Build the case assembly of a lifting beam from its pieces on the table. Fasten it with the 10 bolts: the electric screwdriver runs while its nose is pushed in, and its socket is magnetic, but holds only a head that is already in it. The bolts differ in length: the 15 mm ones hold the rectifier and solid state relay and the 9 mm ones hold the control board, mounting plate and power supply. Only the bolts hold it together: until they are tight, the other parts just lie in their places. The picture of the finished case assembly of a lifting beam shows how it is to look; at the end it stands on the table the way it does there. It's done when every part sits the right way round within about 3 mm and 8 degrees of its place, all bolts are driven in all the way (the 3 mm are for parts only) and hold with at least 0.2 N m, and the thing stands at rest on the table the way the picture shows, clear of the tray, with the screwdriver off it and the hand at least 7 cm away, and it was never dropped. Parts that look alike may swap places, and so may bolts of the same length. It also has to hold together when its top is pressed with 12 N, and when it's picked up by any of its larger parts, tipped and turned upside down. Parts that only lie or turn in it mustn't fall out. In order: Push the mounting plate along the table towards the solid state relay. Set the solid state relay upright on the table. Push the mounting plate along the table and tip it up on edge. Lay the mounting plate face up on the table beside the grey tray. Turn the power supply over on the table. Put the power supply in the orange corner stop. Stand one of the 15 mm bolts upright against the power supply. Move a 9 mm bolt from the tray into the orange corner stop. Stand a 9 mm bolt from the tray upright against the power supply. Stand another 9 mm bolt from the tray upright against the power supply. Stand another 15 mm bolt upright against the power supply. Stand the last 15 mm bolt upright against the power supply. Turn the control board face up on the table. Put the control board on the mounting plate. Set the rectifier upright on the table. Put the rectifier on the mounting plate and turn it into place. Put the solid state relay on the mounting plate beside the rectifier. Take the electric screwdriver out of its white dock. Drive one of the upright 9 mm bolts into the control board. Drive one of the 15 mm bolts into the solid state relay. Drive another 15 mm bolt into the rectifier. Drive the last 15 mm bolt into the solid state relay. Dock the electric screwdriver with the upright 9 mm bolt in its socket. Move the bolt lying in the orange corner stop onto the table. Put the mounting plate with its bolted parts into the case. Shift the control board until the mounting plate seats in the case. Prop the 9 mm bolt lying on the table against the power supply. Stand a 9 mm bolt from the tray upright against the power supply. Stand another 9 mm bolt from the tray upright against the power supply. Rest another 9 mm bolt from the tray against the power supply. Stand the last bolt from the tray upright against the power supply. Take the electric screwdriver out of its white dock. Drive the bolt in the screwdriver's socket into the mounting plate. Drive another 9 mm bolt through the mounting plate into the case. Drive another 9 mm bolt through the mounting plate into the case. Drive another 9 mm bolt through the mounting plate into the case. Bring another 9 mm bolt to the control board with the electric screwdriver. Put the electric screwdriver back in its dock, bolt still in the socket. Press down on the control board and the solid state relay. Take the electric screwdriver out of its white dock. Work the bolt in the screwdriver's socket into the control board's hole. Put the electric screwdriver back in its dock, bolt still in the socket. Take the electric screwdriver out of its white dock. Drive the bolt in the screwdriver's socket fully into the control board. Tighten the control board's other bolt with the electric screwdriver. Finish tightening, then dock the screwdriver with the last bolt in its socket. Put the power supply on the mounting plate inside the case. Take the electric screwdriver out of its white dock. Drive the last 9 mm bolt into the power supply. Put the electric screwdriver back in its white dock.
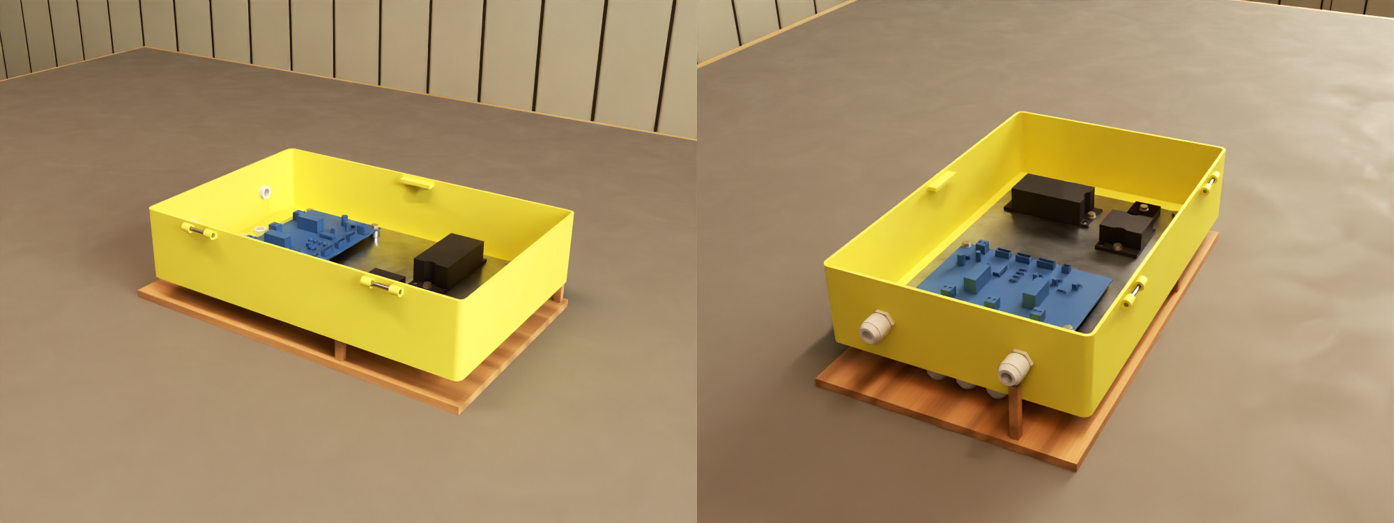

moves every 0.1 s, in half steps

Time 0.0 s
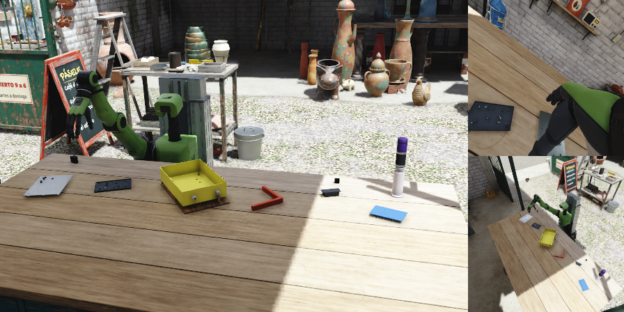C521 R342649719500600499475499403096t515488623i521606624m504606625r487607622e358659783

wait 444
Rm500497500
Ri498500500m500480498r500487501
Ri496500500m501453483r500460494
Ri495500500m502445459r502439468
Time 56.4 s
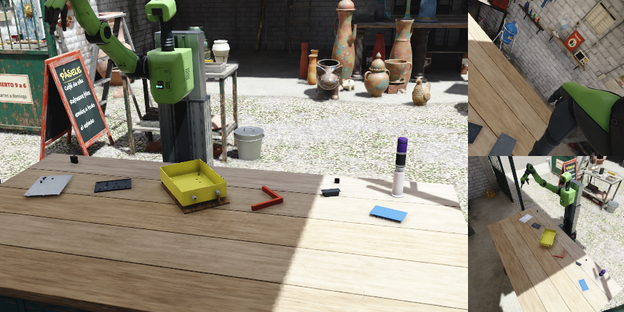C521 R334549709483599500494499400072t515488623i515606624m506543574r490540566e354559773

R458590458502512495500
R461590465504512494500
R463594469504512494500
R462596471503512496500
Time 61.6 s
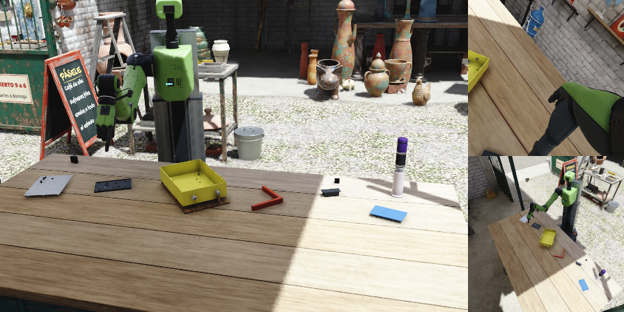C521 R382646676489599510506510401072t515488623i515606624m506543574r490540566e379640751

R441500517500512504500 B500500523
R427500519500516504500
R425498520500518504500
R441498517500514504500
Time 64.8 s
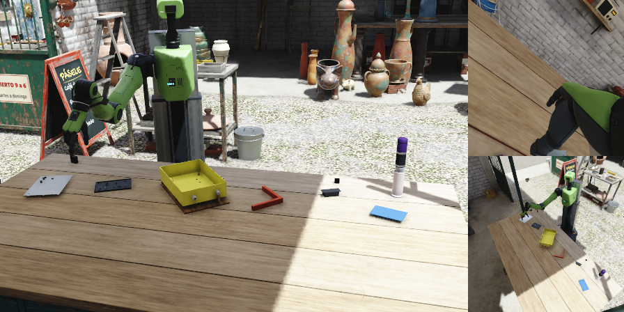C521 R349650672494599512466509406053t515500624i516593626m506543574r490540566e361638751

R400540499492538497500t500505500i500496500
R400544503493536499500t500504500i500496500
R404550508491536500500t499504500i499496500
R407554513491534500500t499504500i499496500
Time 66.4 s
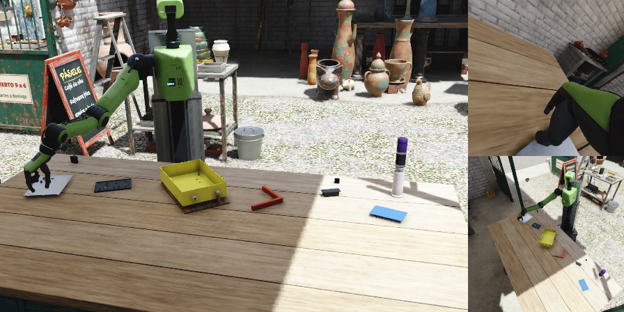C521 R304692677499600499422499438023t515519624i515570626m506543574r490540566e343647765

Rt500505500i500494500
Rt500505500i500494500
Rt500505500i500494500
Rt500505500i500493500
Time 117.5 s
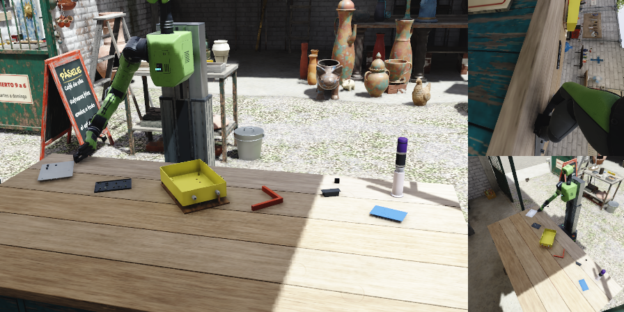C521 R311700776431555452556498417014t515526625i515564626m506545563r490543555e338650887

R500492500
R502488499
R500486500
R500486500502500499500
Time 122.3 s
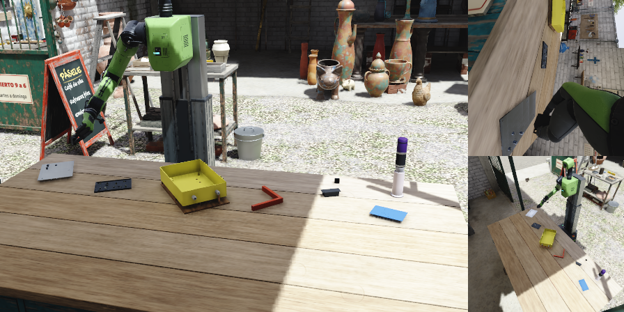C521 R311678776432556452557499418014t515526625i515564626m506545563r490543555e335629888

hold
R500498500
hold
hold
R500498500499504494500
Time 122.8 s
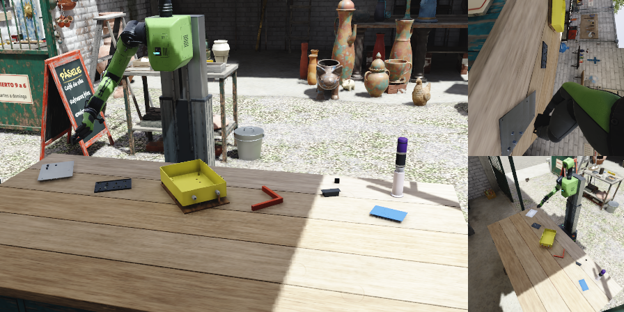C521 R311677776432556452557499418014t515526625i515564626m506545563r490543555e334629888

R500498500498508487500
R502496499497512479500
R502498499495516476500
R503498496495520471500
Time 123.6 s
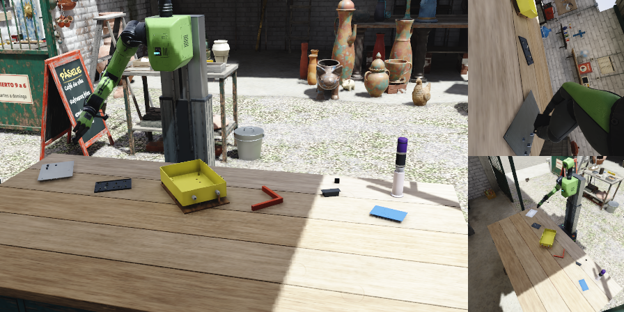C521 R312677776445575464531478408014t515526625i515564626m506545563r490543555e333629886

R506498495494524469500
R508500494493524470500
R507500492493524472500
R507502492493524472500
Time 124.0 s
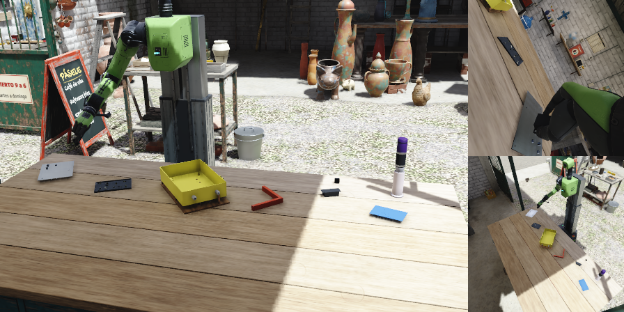C521 R314678775457585469510470405014t515526625i515564626m506545563r490543555e335631885

R507502492493524470500
R509502491493524470500
R509502491492524473500
R510502489492524473500
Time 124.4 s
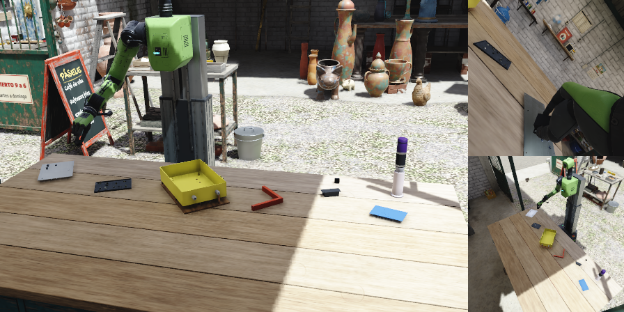C521 R317678773470591471486465407014t515526625i515564626m506545563r490543555e337634883

R508504489491524471500
R511506490491524471500
R511508490493524470500
R510506489493524472500
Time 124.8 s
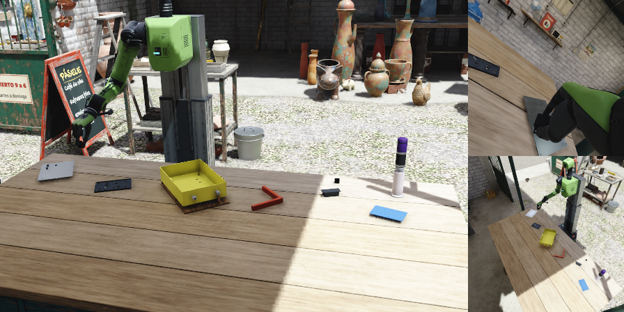C521 R319680771484594469463465414014t515526625i515564626m506545563r490543555e341637880

R509506487492524473500
R510508489491524471500
R512510488491524471500
R511510486491524471500
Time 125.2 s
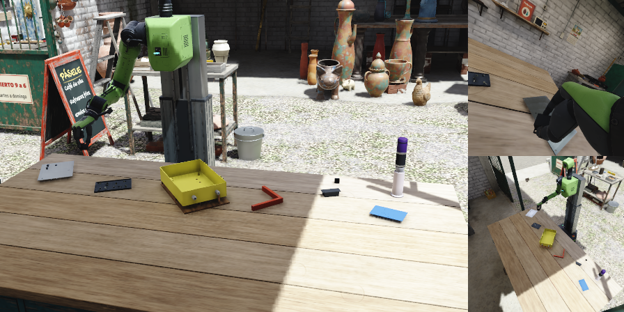C521 R322681768498594465442470424014t515526625i515564626m506545563r490543555e345640877

R511512486491524471500
R511514486491524471500
R513516485491524471500
R513518485491524471500
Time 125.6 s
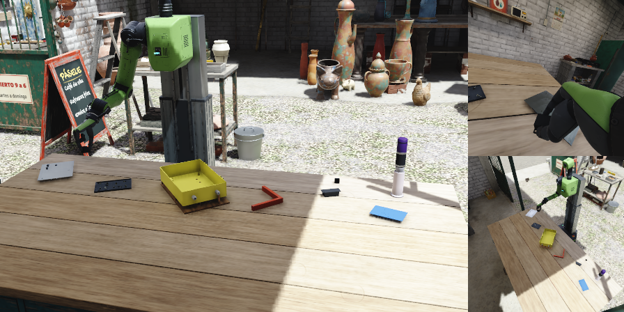C521 R325684765509591459427478436014t515526625i515564626m506545563r490543555e350644874

R511522486492524473500
R511526486493522475500
R509528487493520477500
R508530489494518478500
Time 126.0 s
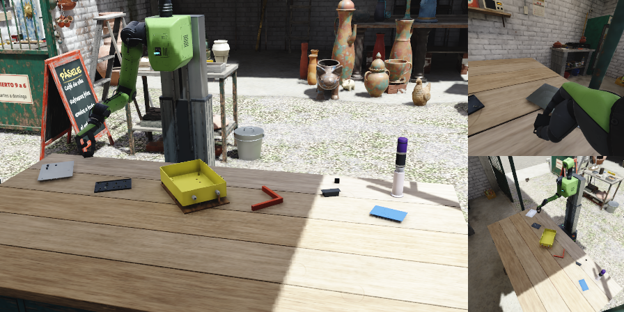C521 R328689762520585451413492451014t515526625i515564626m506545563r490543555e355647870

R506532490494514483500
R506532493497510488500
R503530496498504492500
R501526497498502496500
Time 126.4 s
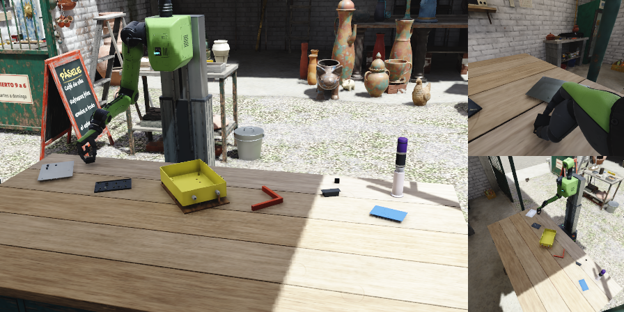C521 R329695760524581447409500458014t515526625i515564626m506545563r490543555e358648868

R500520500
R500512500
hold
hold
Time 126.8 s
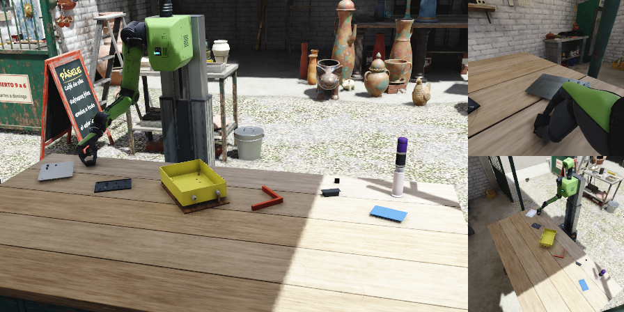C521 R329698760525581447409500458014t515526625i515564626m506545563r490543555e359649867

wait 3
R500502500
R499506498
R501508497
R502508499
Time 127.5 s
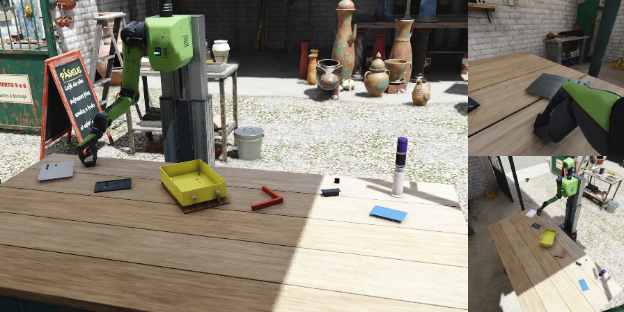C521 R329700759525581447409500458014t515526625i515564626m506545563r490543555e359649866

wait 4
R500500500
hold
Rt501514496i502487495m500500502r500500502
Rt500504498i500498498m500500504r500499505
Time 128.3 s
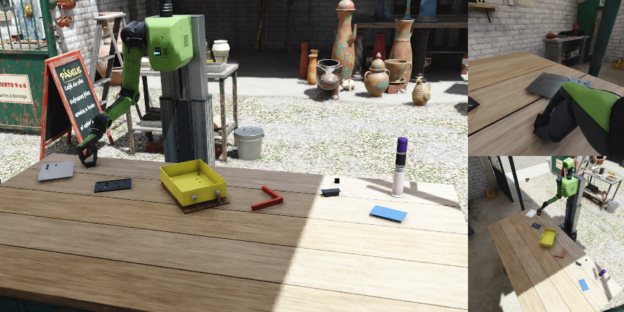C521 R329700760525581447409500458014t515526625i515564625m506545564r490543557e359649866

Rt500496500i500507500m500498508r500496507
Rt500494500i500509500m500499506r500497507
Ri500509500r500499506
Ri500504500m500500505
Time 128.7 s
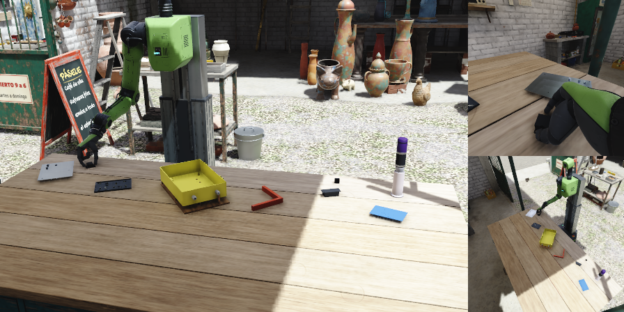C521 R329700760525581447409500458023t515521624i515574625m506543571r490540565e359649866

Rm500500504
Ri500499500
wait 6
R500498500
R500496500
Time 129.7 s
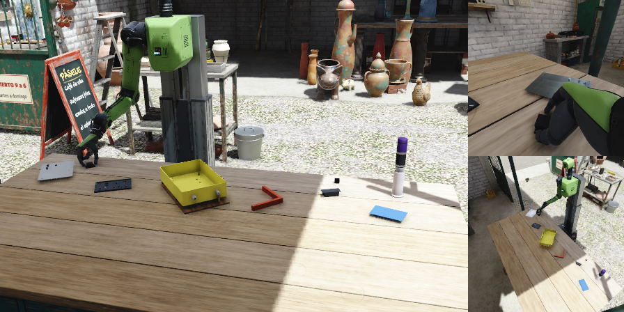C521 R329700760525581447409500458024t515520624i515573625m506543574r490540566e359649866

R500488500
R500482500
R502484499
hold
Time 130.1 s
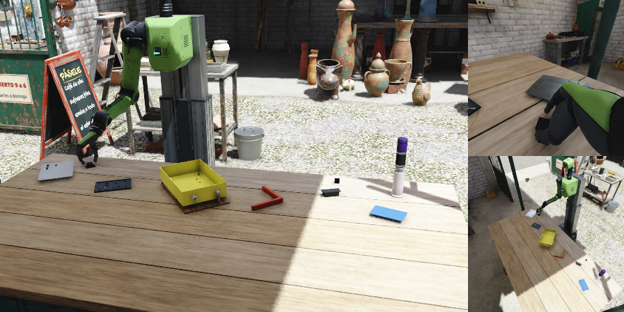C521 R329697760525581447409500458024t515520624i515573625m506543574r490540566e358648867

hold
R500500500
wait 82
R500496500
R500494500
R500490500
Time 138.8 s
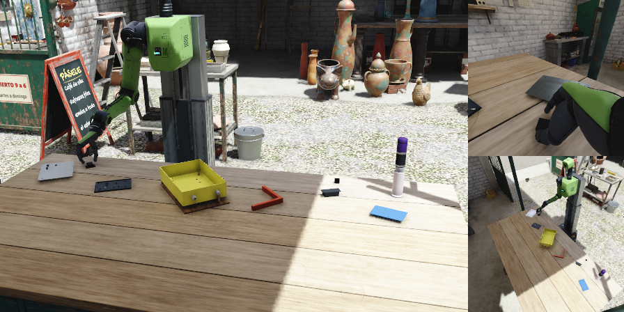C521 R329696760524581447409500458024t515520624i515573625m506543574r490540566e358648867

R500486500
R500480500500502500500
R500474500
R500464500500502500500
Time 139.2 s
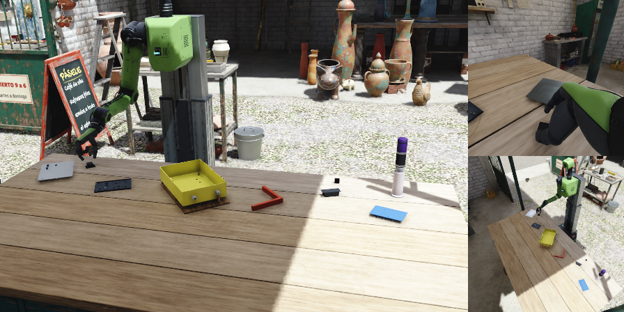C521 R329692760524581447409500459024t515520624i515573625m506543574r490540566e357648868

R503464501
R503478501
R502492499
hold
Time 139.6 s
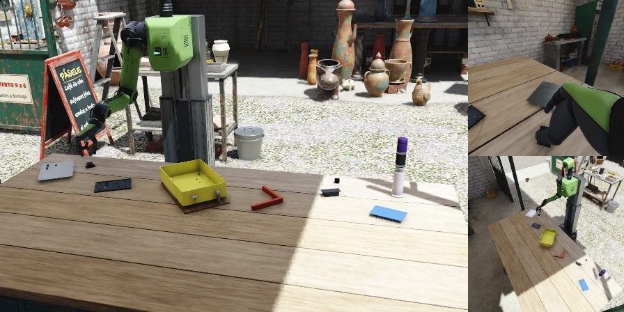C521 R329687760524581446409500460024t515520624i515573625m506543574r490540566e356647869

hold
R500500500
hold
Rt500496501i499506501
Rt500486502i499516502
Rt500476500i500526500
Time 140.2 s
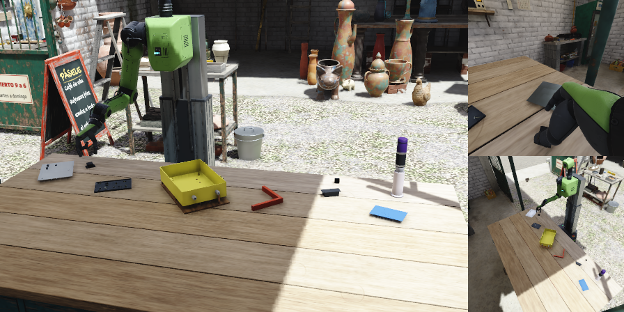C521 R329687760524581446409500460039t515511626i514585627m506543574r490540566e356647869

Rt500474497i501525497
Rt500481497
hold
hold
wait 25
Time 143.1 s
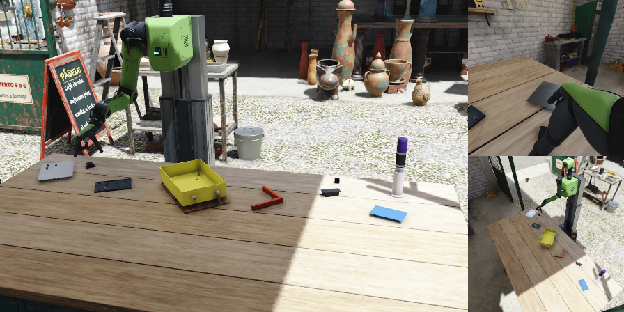C521 R329687760524581446409500460071t515488623i516603625m506543574r490540566e356647869

R500490500e502484499
R500474500e502468499
R500458500e502452499
R500450500e502448499
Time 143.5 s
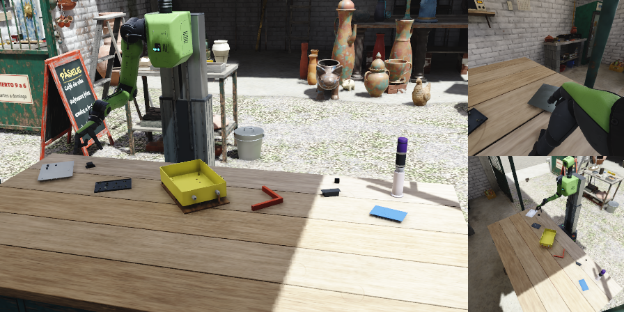C521 R329683760524581446409500459071t515488623i516603625m506543574r490540566e356642868

R500446500e500444500
R500454500e502450499
R500468500e502462499
hold
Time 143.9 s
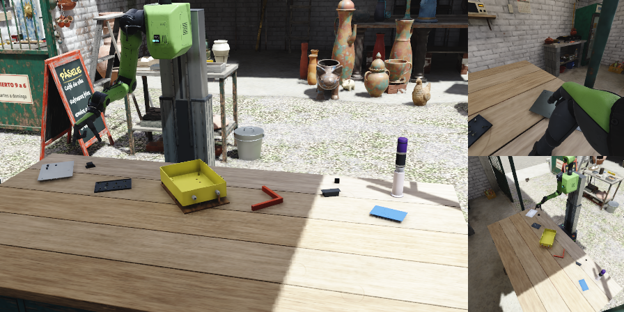C521 R329673760524581446409500459071t515488623i516603625m506543574r490540566e356632868

hold
hold
hold
hold
hold
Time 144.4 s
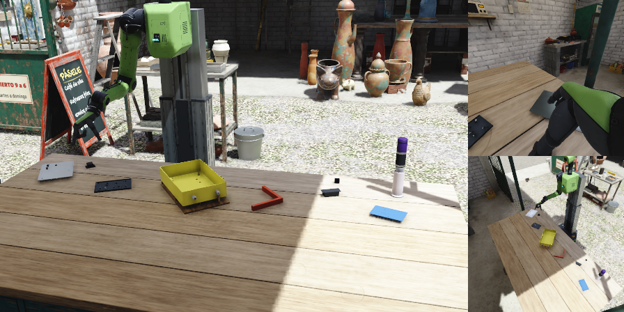C521 R329673760524581446409500459071t515488623i516603625m506543574r490540566e356632868

R500494500t500510502i499494501
R500478500500502500500t500516501i499488501
R500462500t500515499
R500460500t500510494i500495498
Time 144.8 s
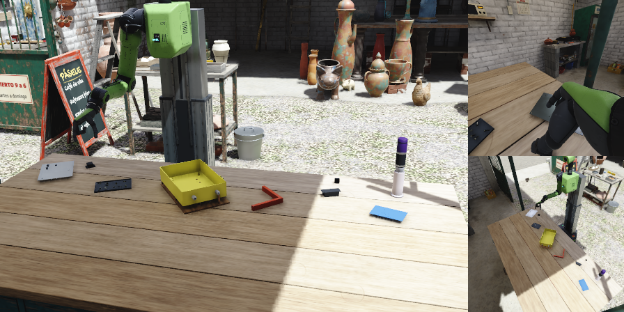C521 R329668760523581446408500460048t515504624i515590626m506543574r490540566e355632869

R500468500t500510488i500494490
R500482500500500500500t501511484i501490484
Rt501511488i501489484
Rt500505493i501490490
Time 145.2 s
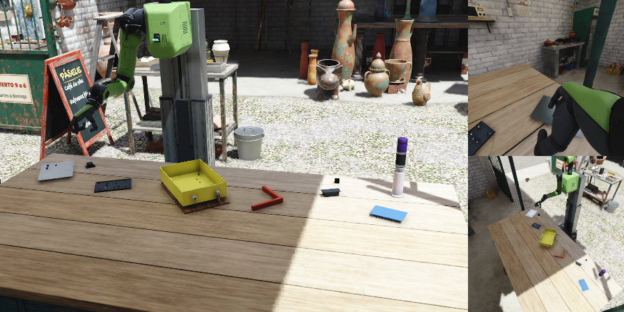C521 R329665760523581446408499461028t516517608i516578609m506543574r490540566e354631869

Rt500502498i501497497
Rt500503499i500496499
Rt500504499i500498499
R503500496t500510498i501492497m500500497r500500498 B500500504
R507500492500498500500t501515496i502486495r500500497 B500500510
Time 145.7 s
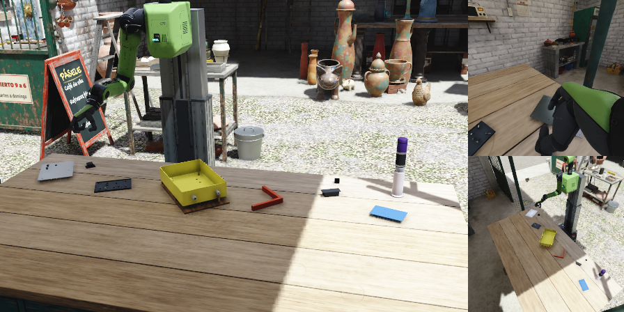C521 R329665759523581446408500461020t516523606i517571606m506543574r490540566e354631869

R514500487500496500500t501515496i502486495m500500497r500500497 B500500518
R520500482501494502500t500494502i499506503m500500502r500500502 B500500525
R521500479501494502500m500500502 B500500532
R523500478500494500500t500488503m500500502 B500500538
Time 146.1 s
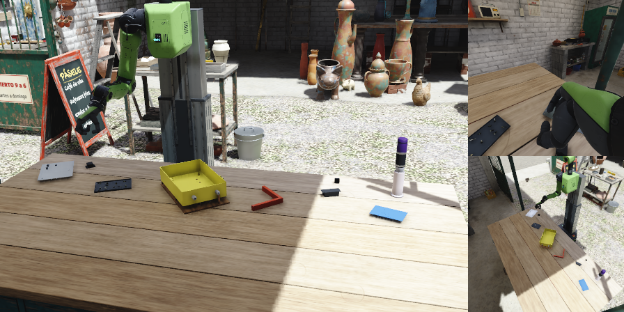C521 R339665750527581449413499451015t517526606i517569607m506543573r490540566e357633861

R524500480500494500500m500500501 B500500544
R523500483500494500500 B500500550
R524500484500494500500 B500500557
R524500486500494500500 B500500562
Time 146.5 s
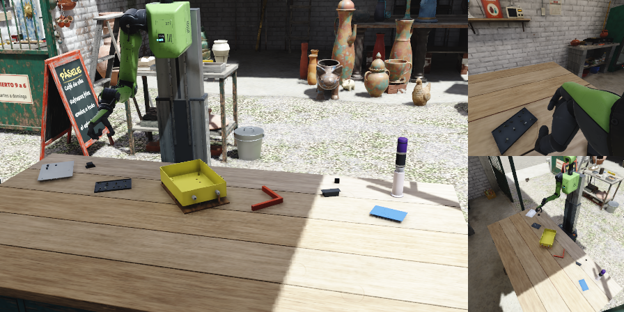C521 R359665736536582454423498437021t517522606i517572608m506543574r490540566e362635848

R523500487 B500500566
R522500490500496500500 B500500570
R521500492500496500500 B500500575
R519498493500496500500 B500500579
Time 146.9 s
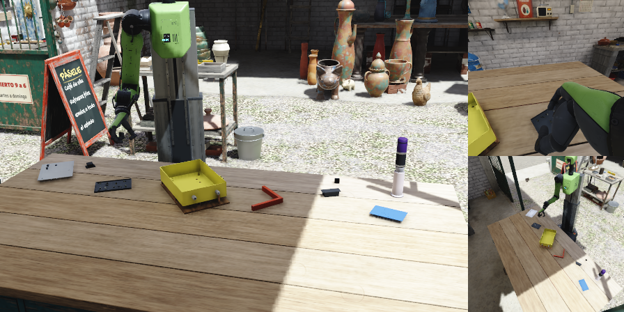C521 R388665725545582464439499421021t517521606i517572608m506543574r490540566e368636835

R517498494500496500500 B500500582
R518500496500496500500 B500500585
R515500499 B500500587
R512500501500498500500 B500500588
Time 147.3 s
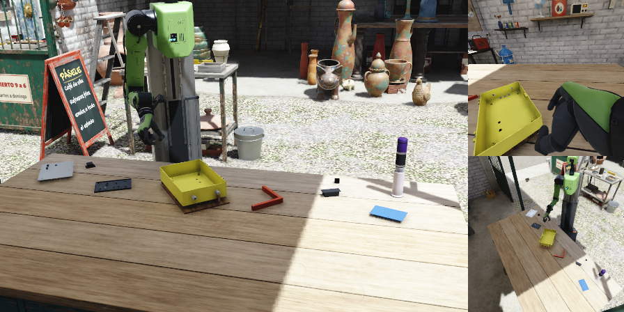C521 R422665720553582477462499407021t517521606i517572608m506543574r490540566e377637822

R509498500500498500500 B500500589
R506498499 B500500589
R504500500 B500500589
B500500588
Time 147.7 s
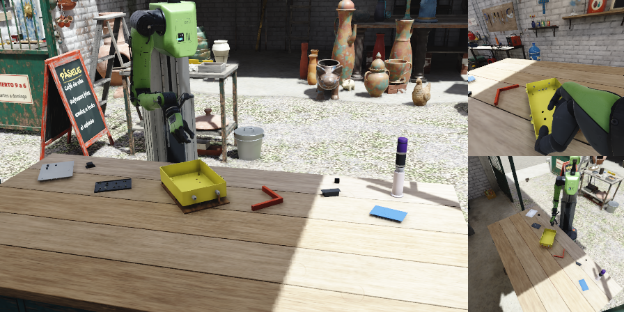C521 R456665724557582492488499401021t517521606i517572608m506543574r490540566e387637811

R498500501 B500500587
B500500585
R495500498 B500500583
R492500497500502500500 B500500580
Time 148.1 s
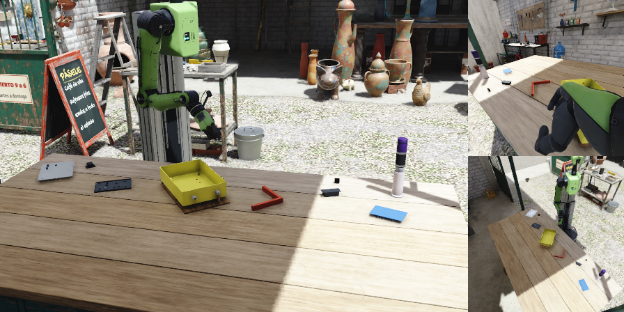C521 R485665736557582506512498401021t517521606i517572608m506543574r490540566e397637803

R489500496 B500500576
R488498494500502500500 B500500572
R487498491500504500500 B500500567
R484500490 B500500563
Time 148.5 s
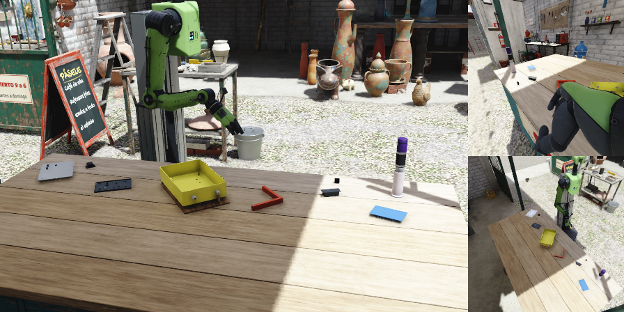C521 R506665750555582517531499405021t517521606i517572608m506543574r490540566e405637797

R483502488500504500500 B500500557
R482500486499504498500 B500500552
R482500484499504498500 B500500545
R481500483502506499500 B500500539
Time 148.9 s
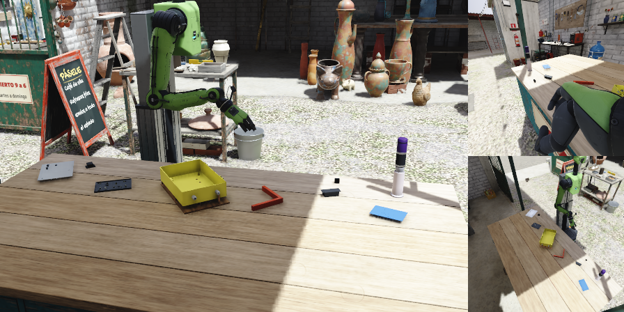C521 R517665760553581523543498410021t517521606i517572608m506543574r490540566e409636791

R480500481502506499500 B500500532
R480500481500506500500 B500500526
R479500479500506500500 B500500519
R481498478500506500500 B500500512
